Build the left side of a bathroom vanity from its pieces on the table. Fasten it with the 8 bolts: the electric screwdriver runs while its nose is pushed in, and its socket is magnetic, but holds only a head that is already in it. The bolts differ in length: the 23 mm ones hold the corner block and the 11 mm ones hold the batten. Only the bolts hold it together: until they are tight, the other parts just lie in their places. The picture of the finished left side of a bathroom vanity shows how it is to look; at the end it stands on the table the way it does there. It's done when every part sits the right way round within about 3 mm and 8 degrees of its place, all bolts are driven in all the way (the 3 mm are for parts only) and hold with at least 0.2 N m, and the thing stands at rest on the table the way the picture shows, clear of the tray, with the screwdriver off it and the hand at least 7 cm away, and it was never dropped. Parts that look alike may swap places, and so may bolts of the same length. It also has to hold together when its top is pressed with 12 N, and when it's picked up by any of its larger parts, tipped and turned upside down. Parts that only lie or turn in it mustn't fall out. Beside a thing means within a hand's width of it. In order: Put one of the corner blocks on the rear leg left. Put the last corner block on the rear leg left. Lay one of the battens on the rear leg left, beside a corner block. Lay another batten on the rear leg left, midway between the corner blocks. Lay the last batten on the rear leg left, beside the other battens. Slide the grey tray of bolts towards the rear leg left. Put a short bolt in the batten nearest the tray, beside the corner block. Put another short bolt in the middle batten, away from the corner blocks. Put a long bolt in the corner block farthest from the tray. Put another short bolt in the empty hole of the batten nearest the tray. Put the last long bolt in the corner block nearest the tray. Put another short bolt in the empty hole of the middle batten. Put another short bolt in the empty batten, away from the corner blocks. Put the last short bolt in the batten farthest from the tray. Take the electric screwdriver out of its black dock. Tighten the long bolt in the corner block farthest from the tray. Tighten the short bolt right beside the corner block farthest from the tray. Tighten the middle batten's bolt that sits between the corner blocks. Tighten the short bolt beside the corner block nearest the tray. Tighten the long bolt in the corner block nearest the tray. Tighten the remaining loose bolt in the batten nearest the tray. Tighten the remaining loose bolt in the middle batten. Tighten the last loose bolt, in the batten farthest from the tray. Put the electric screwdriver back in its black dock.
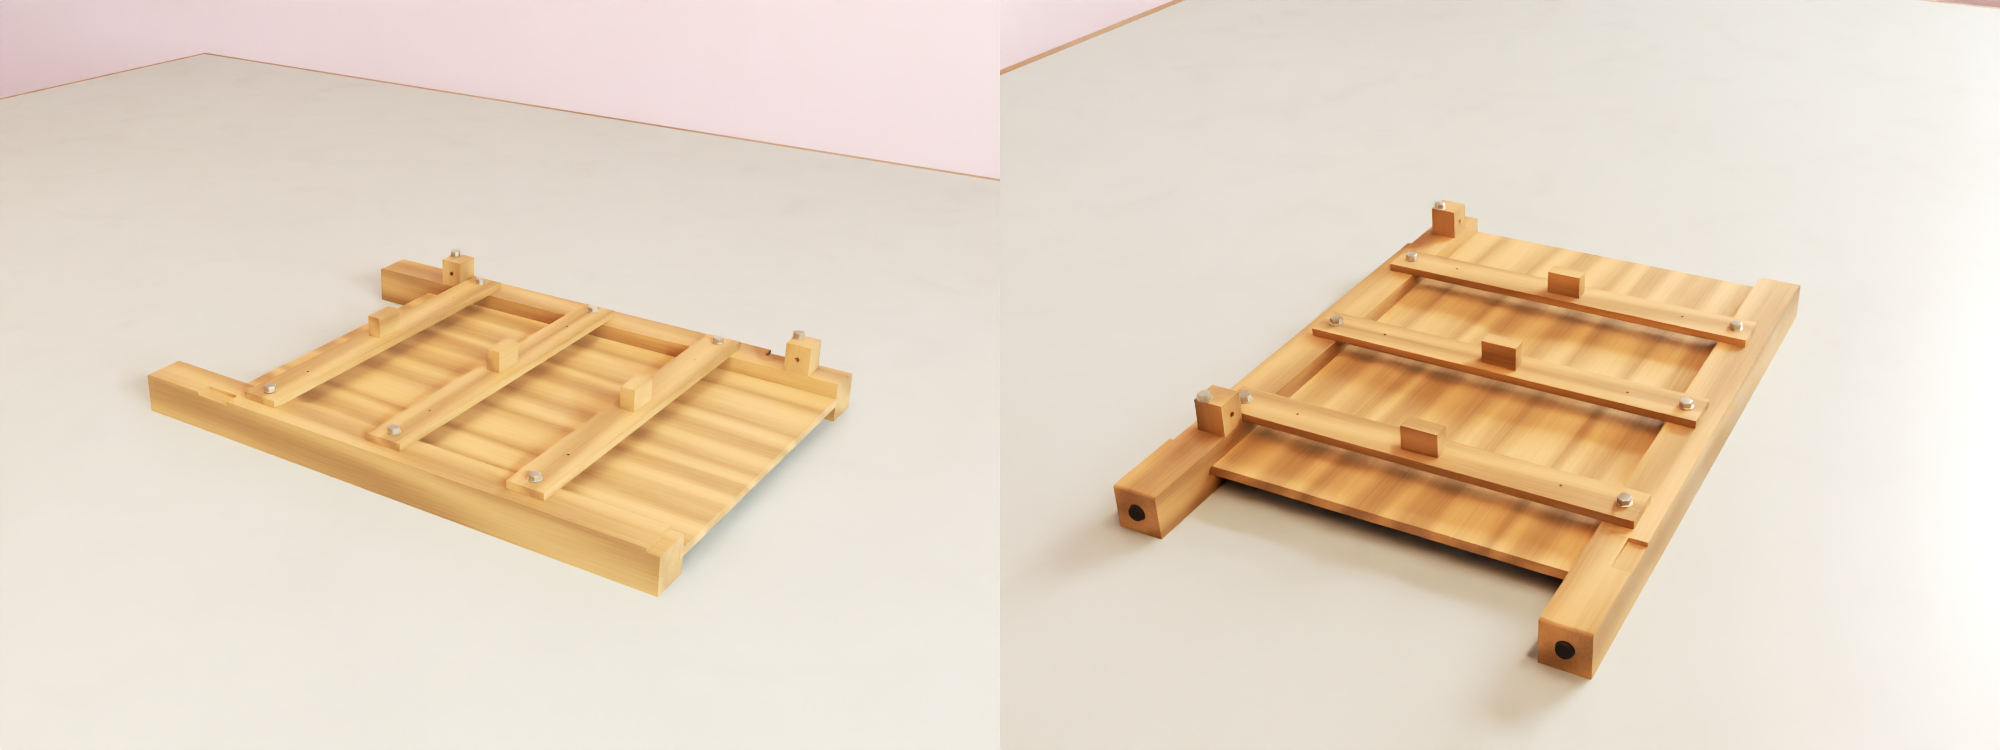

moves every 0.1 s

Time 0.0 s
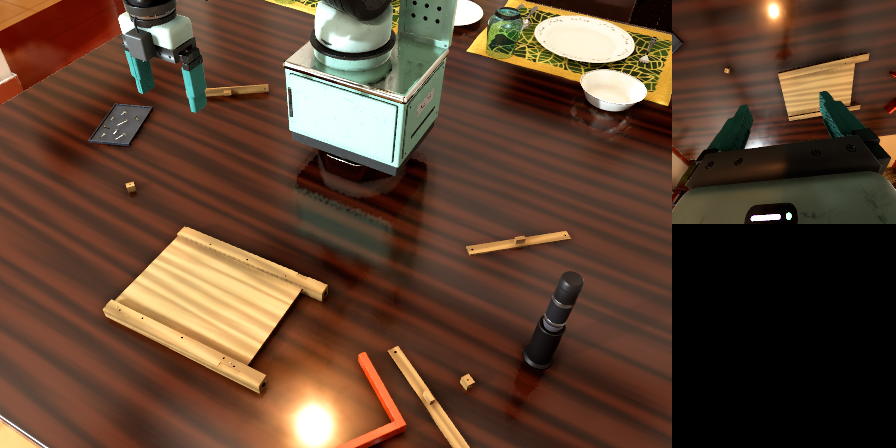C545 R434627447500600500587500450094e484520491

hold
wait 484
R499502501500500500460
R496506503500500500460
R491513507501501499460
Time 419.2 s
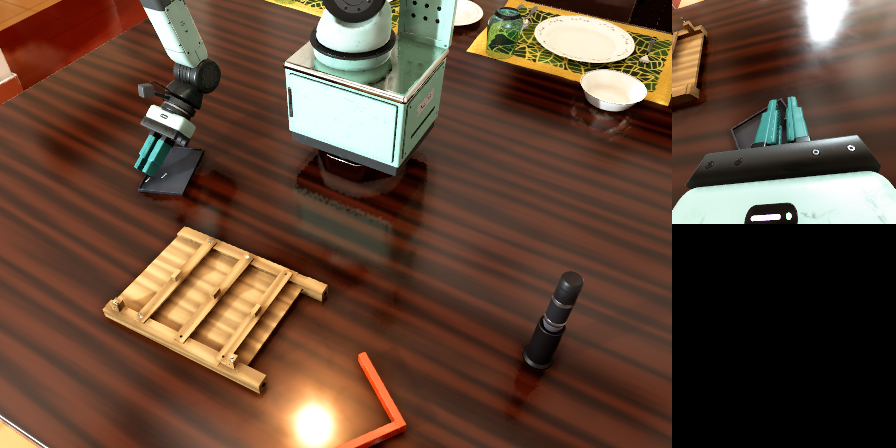C545 R399695483455556430416501555013e418581514

R500502499
hold
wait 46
R500501500500501500503
R501503501500503501500
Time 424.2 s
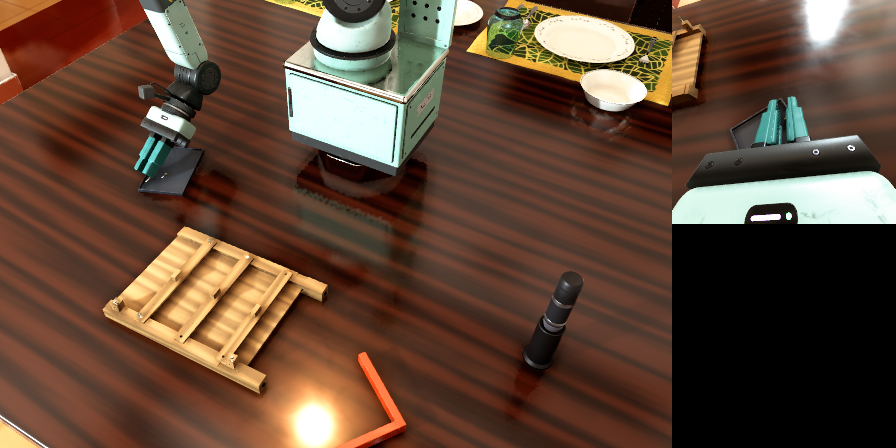C545 R399695482455556431417501555013e418582514

R501505501500504501500
R501505500500502500496
R501504500500501500500
R501502499
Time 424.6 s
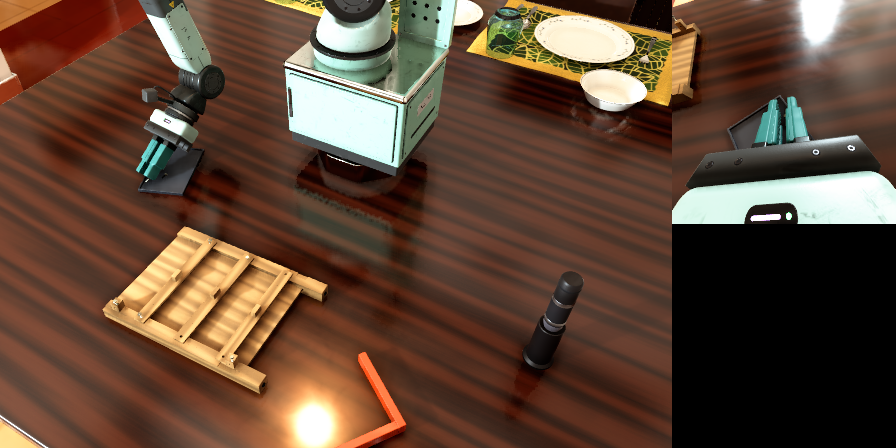C545 R399697483452556432419500558012e417584514

R502500498500502500500
R502499498500506500500
R501500499500511500500
R501500499500513500500
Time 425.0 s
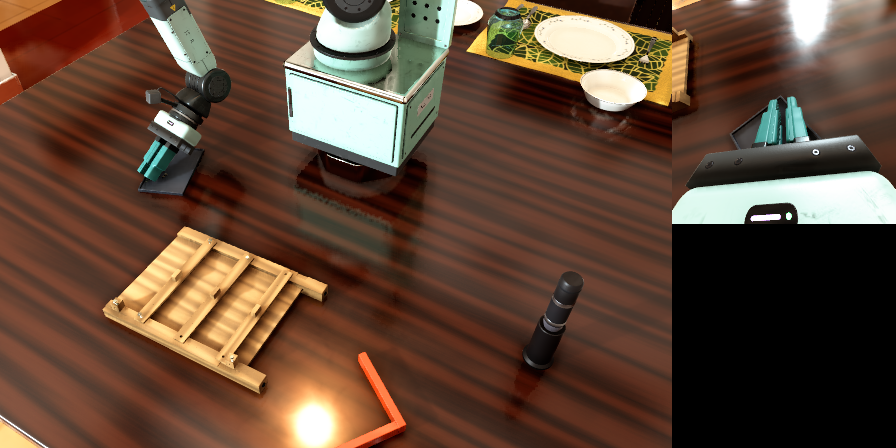C545 R400697482445556438425501567012e417584513

R501501498500513500500
R501502498500513500500
R501503499500512500500
R501502500500507500500
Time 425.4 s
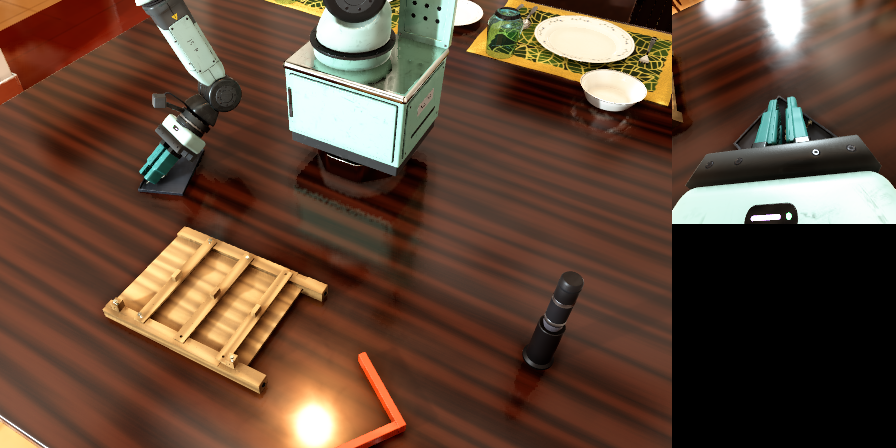C545 R400698481435556448438501578012e416586511

hold
hold
hold
Re500500493
hold
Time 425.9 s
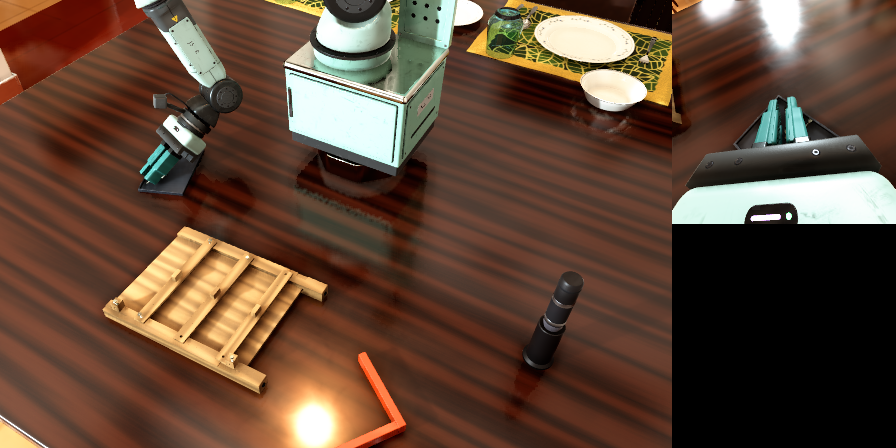C545 R400698481435556448438501579012e416587509

hold
R499500500
hold
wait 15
R501500500500495500500
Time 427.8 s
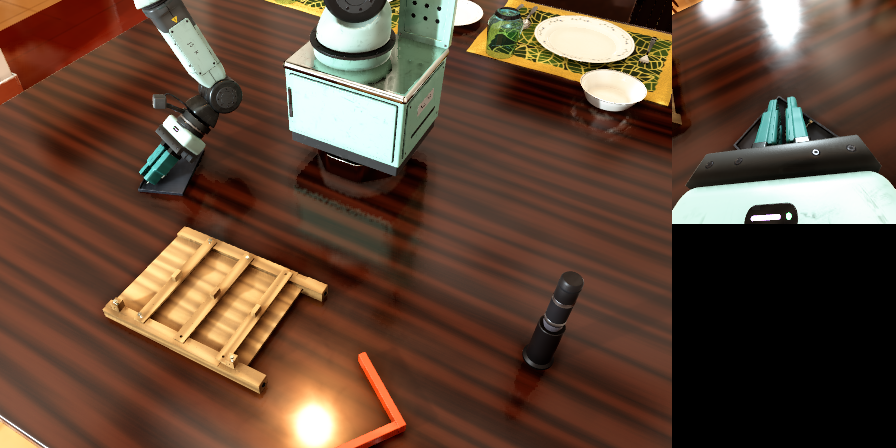C545 R400698481435556449438501579012e416587508

R501501500500492500500
R500501501500493500500
hold
hold
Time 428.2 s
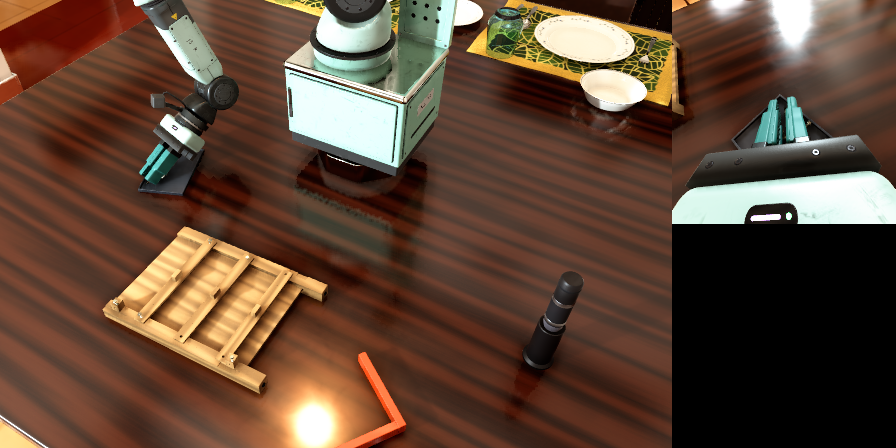C545 R400699481440556443432501573012e416587510

hold
hold
R500500500500500500488
hold
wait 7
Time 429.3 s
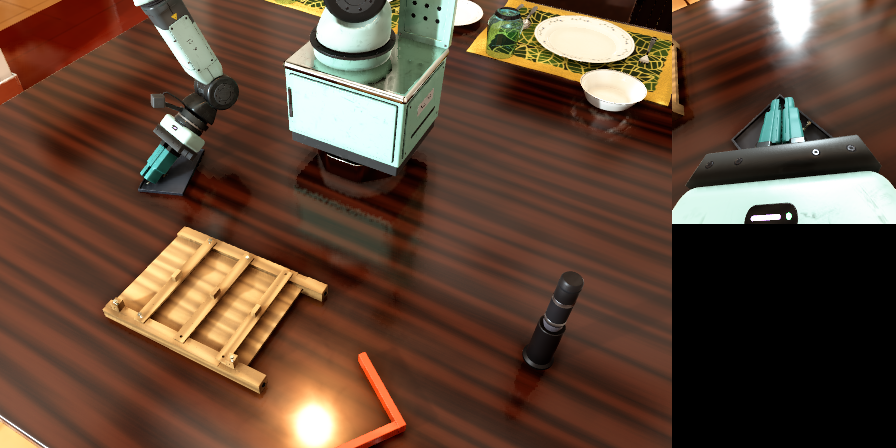C545 R400698481440556443432501573006e416587510

Re500501493
hold
hold
hold
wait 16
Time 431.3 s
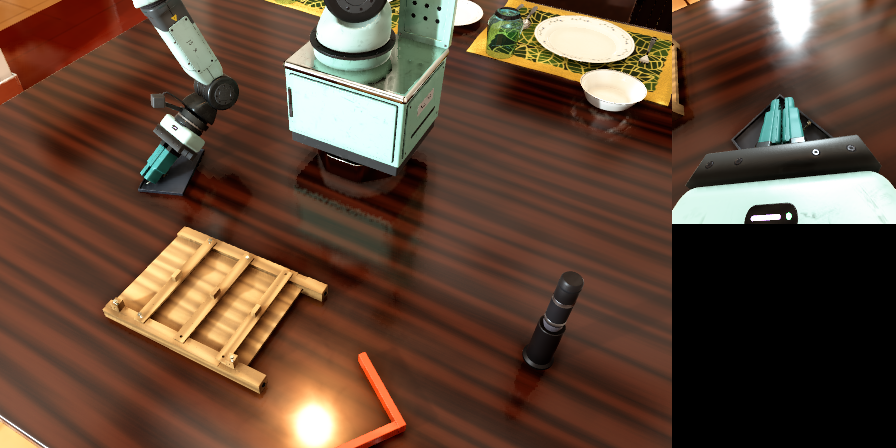C545 R400698481440556443432501573006e416587508

R500496499
R500489499
R503479493501497498500
R507471483503494497500
